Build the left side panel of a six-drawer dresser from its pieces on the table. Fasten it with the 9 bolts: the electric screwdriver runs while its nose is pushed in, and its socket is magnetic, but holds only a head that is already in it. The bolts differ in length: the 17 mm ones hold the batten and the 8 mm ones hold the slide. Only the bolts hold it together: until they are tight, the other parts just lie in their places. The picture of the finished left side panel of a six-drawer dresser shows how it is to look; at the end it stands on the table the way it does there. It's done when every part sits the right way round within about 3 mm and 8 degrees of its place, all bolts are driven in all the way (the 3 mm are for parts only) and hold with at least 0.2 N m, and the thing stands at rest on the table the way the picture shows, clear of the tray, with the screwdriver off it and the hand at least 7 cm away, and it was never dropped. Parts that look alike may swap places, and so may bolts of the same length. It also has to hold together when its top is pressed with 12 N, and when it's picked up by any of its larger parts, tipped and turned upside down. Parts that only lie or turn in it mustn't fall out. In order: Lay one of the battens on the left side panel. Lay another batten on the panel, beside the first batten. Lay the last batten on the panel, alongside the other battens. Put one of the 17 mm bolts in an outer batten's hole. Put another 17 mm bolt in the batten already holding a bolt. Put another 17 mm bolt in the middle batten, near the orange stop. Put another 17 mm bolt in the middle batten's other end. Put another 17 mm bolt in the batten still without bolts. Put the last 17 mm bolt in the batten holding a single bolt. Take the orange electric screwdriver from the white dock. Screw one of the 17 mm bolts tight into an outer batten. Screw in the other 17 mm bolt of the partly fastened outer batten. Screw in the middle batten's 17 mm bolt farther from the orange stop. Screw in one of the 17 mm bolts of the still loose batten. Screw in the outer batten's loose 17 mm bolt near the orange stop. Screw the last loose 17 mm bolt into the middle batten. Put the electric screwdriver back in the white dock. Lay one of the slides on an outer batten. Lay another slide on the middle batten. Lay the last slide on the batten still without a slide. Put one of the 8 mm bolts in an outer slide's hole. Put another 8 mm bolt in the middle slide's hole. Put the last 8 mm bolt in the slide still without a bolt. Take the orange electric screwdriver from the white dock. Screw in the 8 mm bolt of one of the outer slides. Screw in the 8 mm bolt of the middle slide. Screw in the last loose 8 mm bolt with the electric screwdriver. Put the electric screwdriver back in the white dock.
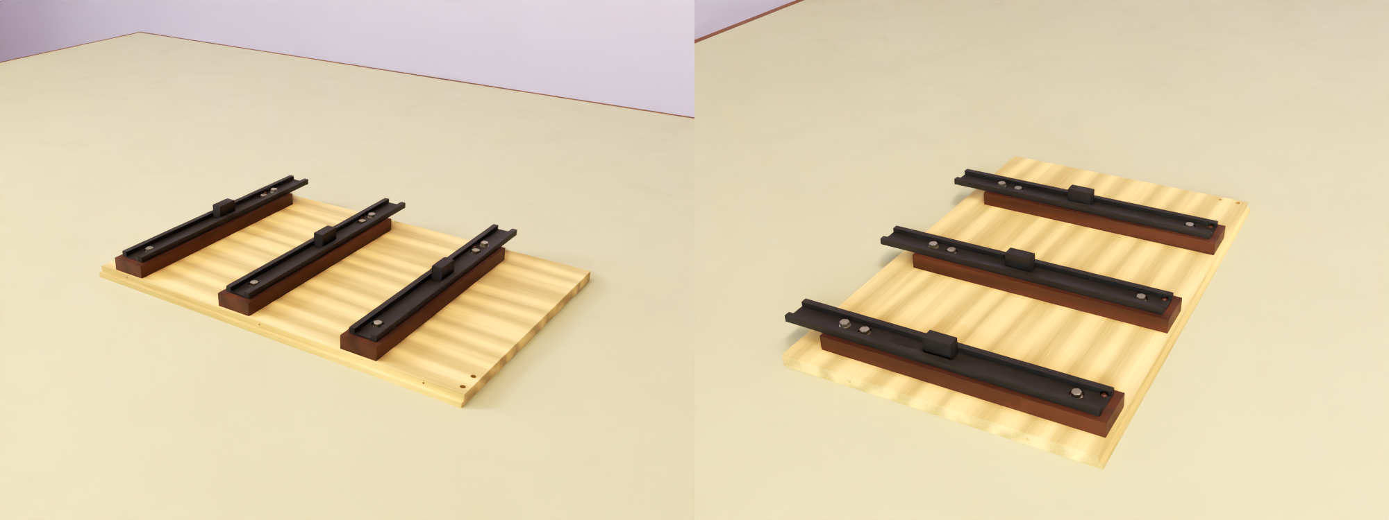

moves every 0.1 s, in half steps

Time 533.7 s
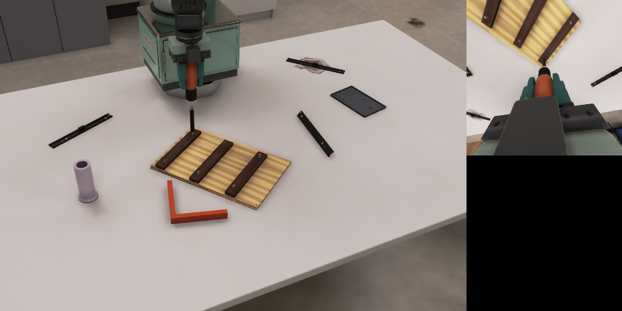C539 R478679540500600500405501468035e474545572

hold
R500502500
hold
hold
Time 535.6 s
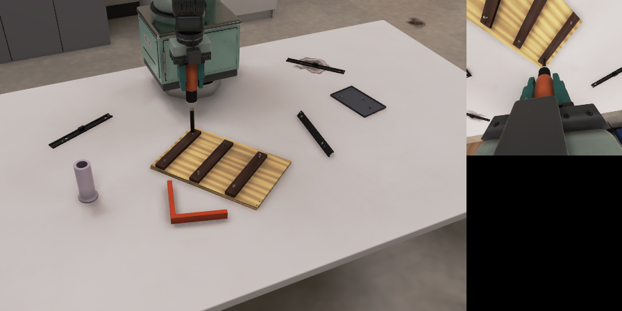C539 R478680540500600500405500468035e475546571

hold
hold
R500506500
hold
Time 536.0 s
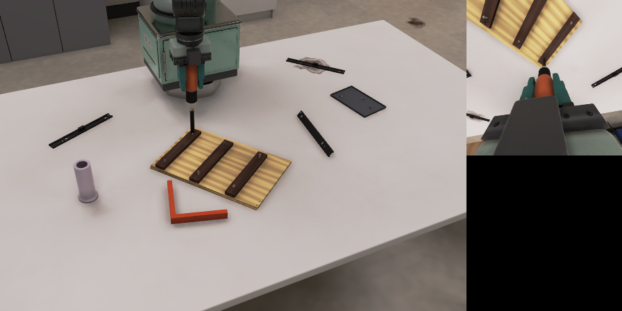C539 R478680540500600500405500468035e475546570

hold
R498506501
hold
R500506500
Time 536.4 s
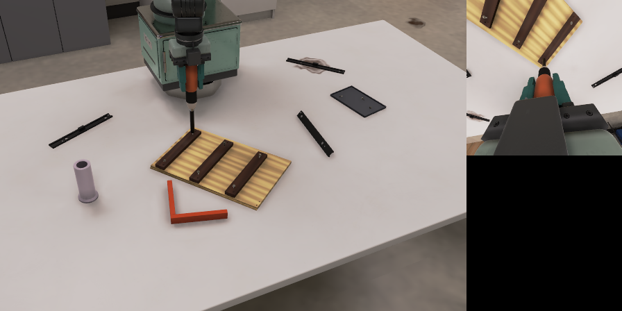C539 R478680540500600500405500468035e475546570

R500506500
hold
hold
R500508500
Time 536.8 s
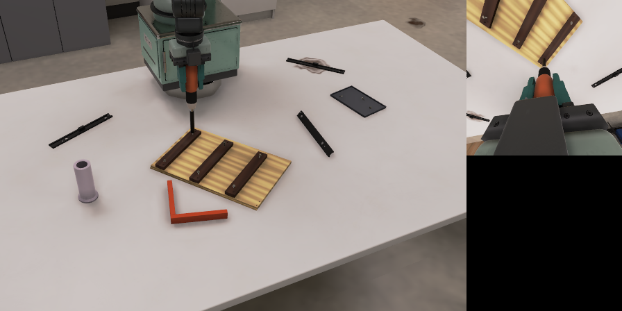C539 R478681540500600500405500468035e475546570

hold
hold
hold
hold
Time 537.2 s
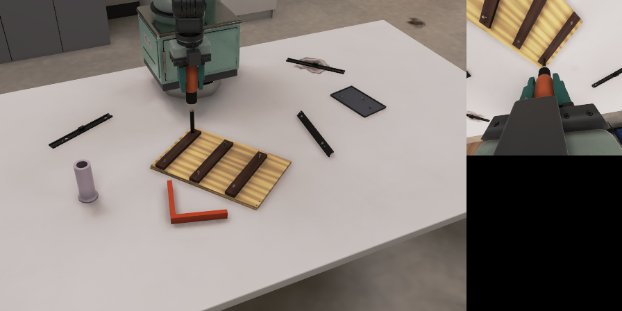C539 R478681540500600501405500468035e475546569

hold
hold
hold
R498508501
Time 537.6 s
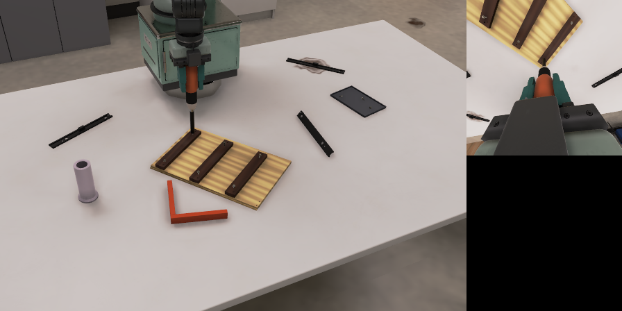C539 R478681540500600501405500468035e475546569

hold
R500506500
hold
hold
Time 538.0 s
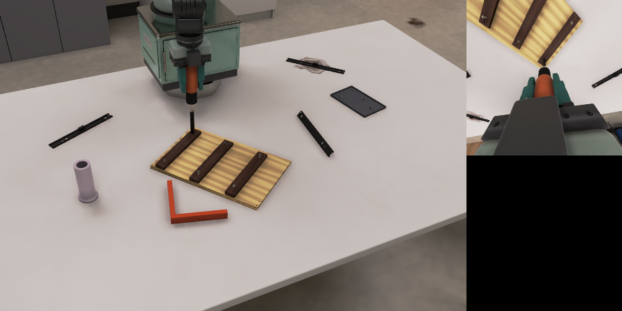C539 R478681540500600501405500468035e475546569

hold
hold
R500508500
hold
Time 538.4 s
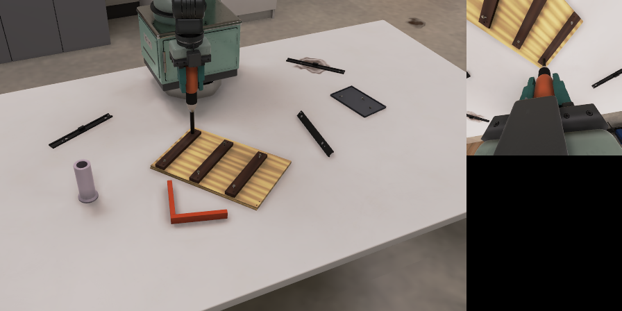C539 R478681540500600501405500468035e475546569

hold
hold
hold
hold
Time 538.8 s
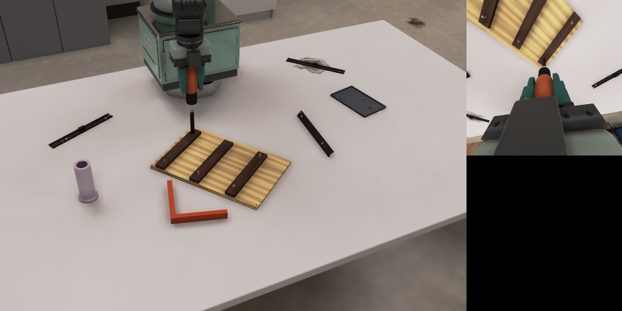C539 R478681540500600501405500468035e475547569

hold
R498506501
R498508501
hold
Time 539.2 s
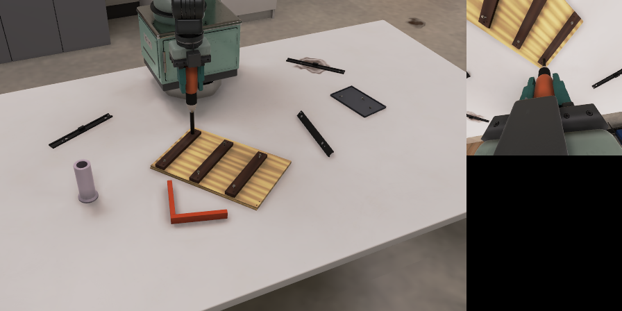C539 R478682540500600500405500468035e475547568

R500506500
hold
hold
hold
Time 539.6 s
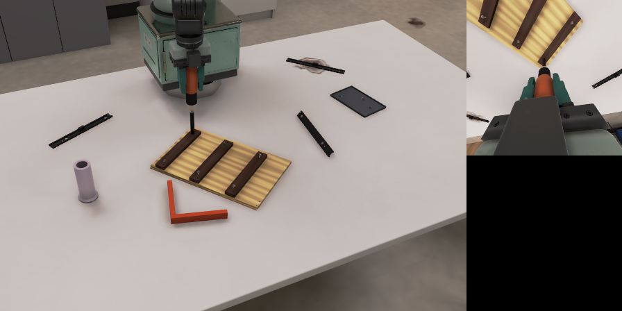C539 R478682540500600500405500468035e475547568

R500508500
hold
hold
hold
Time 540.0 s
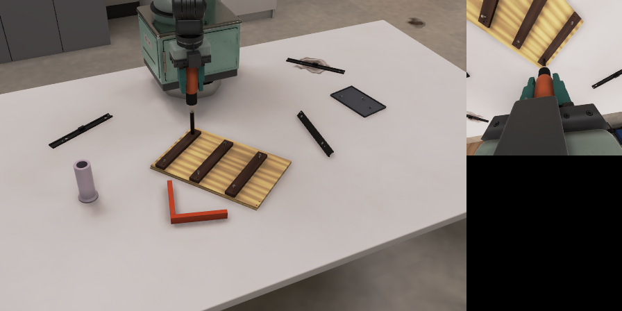C539 R478682540500600500405500468035e475547568

R500506500
hold
hold
hold
hold
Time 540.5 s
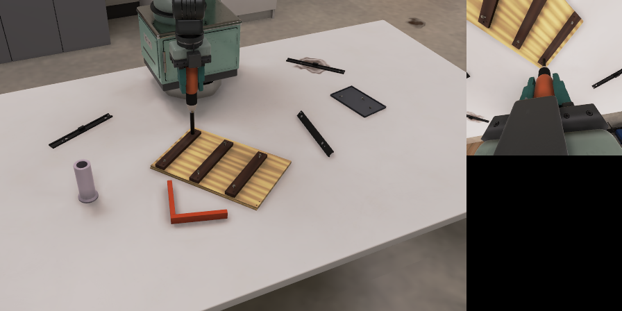C539 R478682540500600500405500468035e475547568

hold
Re490504490
hold
hold
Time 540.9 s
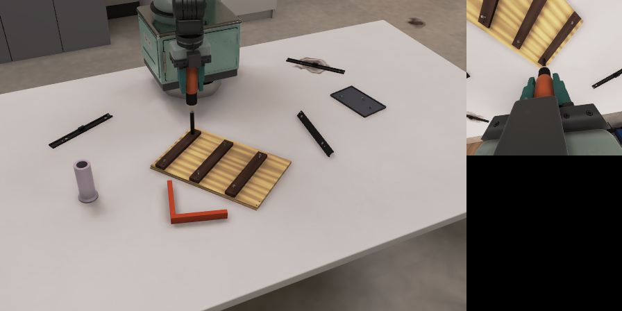C539 R478682540500600500405500468035e474547568

hold
hold
R500504500
R500502500
R504500500502500503500
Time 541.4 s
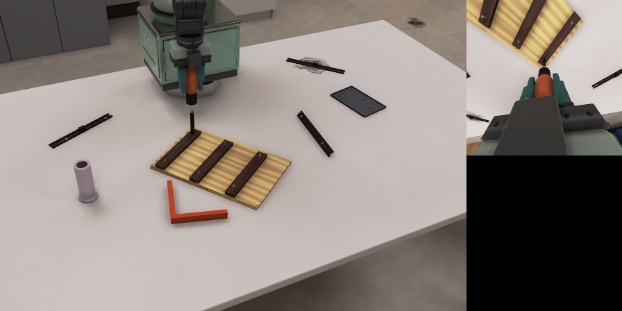C539 R478681540500600501405500468035e474547568

R511498496505502509500
R521500493509502516500
R527504487511502519500
R529506486512500521500
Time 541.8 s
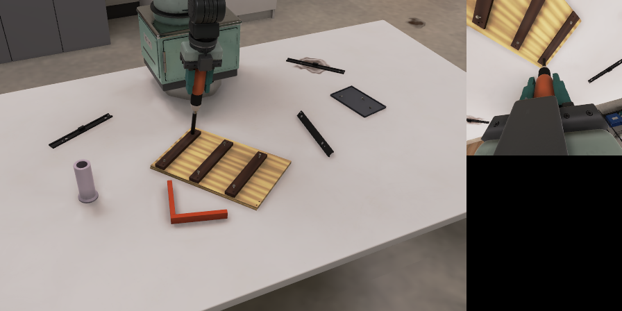C539 R483681537487599507406490469035e484549568

R528506484513500520500
R528508484513500520500
R528510484513500520500
R527510487511500519500
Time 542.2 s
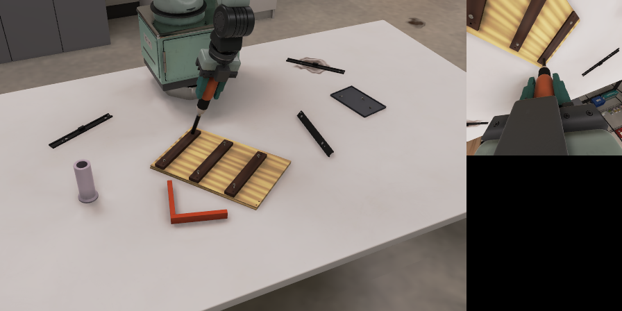C539 R489683534470594517408477467035e497555564

R522506490509500516500
R516500491505500509500
R510494494504500503500
R505490497
